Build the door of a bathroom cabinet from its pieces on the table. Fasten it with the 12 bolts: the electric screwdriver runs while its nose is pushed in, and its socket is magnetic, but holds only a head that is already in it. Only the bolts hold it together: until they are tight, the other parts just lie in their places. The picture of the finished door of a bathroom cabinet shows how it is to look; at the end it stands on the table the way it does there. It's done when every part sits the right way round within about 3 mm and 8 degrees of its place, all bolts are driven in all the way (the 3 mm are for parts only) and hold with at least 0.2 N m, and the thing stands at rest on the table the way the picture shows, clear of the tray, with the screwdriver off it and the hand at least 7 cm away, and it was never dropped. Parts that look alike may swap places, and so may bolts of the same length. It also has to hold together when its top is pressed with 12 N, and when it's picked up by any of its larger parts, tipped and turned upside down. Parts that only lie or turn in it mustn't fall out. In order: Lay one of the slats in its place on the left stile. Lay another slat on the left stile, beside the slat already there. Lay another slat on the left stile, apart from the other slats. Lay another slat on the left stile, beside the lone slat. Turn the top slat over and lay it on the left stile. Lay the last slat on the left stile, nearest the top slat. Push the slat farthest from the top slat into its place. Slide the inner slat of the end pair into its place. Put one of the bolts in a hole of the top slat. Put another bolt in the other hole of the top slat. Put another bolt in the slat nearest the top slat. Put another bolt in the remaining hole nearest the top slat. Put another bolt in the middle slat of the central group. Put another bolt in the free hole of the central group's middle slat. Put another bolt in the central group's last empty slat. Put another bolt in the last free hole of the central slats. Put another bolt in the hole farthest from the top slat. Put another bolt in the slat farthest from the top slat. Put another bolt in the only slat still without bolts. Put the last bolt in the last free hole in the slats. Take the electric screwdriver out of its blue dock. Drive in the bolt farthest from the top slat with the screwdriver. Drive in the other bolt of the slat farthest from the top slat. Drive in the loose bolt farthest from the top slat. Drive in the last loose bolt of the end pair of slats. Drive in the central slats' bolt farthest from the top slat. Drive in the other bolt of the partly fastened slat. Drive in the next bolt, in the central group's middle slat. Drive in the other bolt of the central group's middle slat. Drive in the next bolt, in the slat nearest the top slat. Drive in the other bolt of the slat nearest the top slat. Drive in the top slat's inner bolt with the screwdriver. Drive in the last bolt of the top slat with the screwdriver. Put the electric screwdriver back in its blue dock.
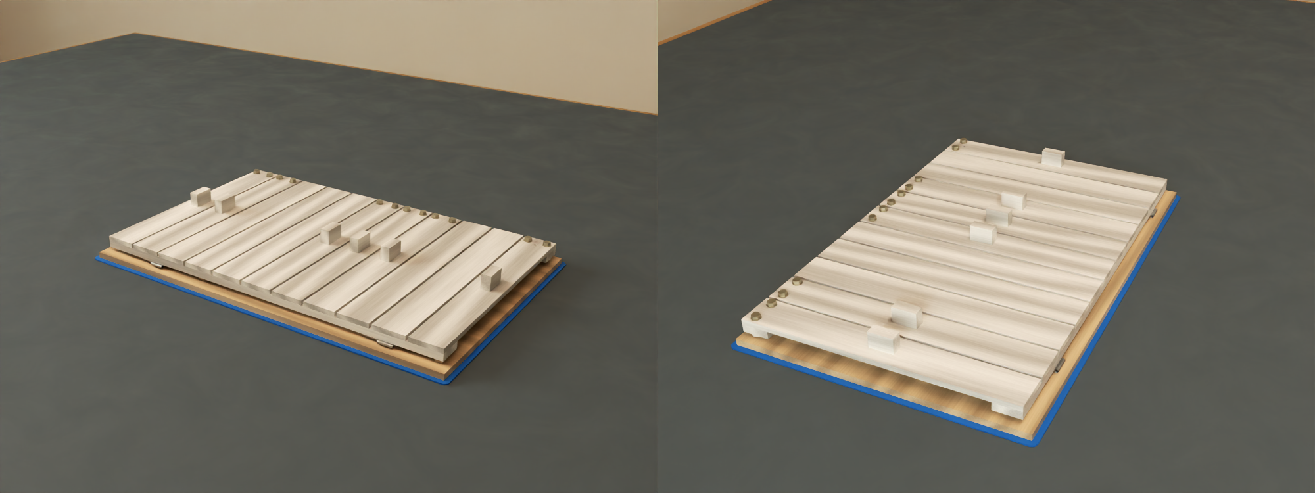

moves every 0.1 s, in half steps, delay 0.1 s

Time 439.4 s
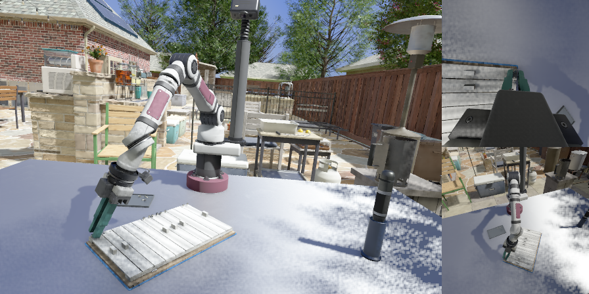C513 R434594401460591492429475566011

hold
hold
hold
hold
